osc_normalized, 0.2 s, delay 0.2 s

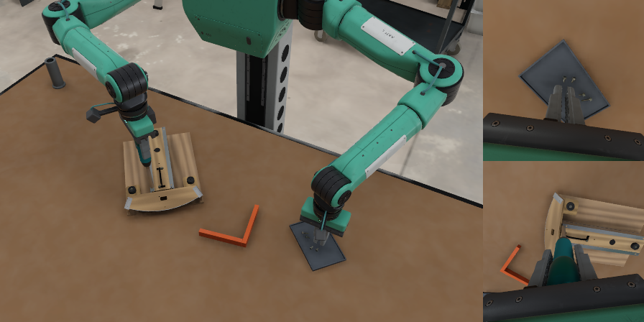R 627 23 217, -1 0 -100, -50 -87 1, 34. L 550 496 41, 1 0 -100, 0 -100 0, 7. Base. Camera 1224 630 1034, -60 -33 -73, -47 88 0

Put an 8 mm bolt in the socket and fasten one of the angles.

[0.001, 0.000, -0.008, 0.000, 0.000, 0.000, 0.98, 0.000, 0.000, 0.000, 0.000, 0.000, 0.000, 0.85, 0.000, 0.000, 0.000]
